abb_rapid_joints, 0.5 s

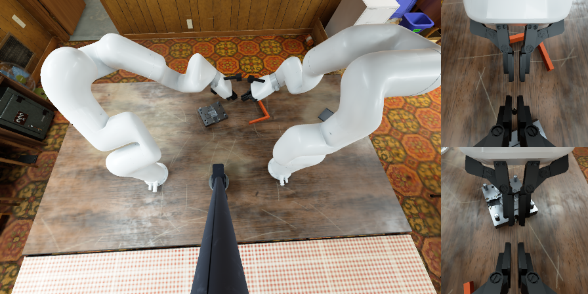R joints 0 1 1 143 64 58 44, 436 -170 130, 0 77 -64, 100 0 0, 8. L joints -22 33 67 128 4 13 -60, 439 -97 143, 1 -64 -77, -100 0 -1, 6. Camera -104 -3 782, 36 -2 -93, -5 -100 0
T_ROB_R: MoveAbsJ [0.5,0.8,0.7,142.8,64.3,58.2,44.2], vmax, fine, tool0;
T_ROB_R: g_MoveTo 8.0;
T_ROB_L: MoveAbsJ [-22.3,33.5,67.2,128.1,4.2,12.6,-59.8], vmax, fine, tool0;
T_ROB_L: g_MoveTo 6.0;

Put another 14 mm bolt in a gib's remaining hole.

T_ROB_R: MoveAbsJ [-5.6,-5.4,-4.7,142.6,46.4,62.9,55.3], vmax, fine, tool0;
T_ROB_R: g_MoveTo 18.0;
T_ROB_L: MoveAbsJ [-29.8,31.4,65.0,131.0,1.3,18.0,-63.8], vmax, fine, tool0;
T_ROB_L: g_MoveTo 0.0;
